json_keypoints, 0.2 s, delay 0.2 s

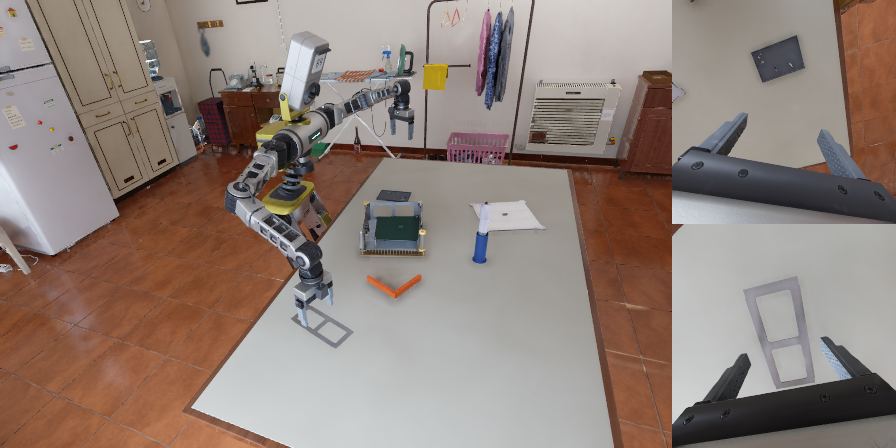R 361 -598 56, 0 0 -100, 33 94 0, 97. L 366 360 273, -1 0 -100, -87 50 0, 97. Base. Camera 818 -1332 873, -38 77 -52, 92 39 -9
{"right": {"points": [360.7, -598.1, 175.7, 341.3, -653.3, 55.6, 379.8, -542.4, 55.8]}, "left": {"points": [367.0, 360.8, 392.8, 315.5, 389.8, 273.0, 417.1, 331.1, 272.6]}, "base": [0.0, 0.0, 0.000]}

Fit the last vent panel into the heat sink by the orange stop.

{"right": {"points": [359.6, -597.4, 150.1, 340.4, -652.7, 30.0, 378.8, -541.8, 30.1]}, "left": {"points": [367.0, 360.4, 392.8, 315.5, 389.8, 273.0, 417.2, 331.1, 272.5]}}
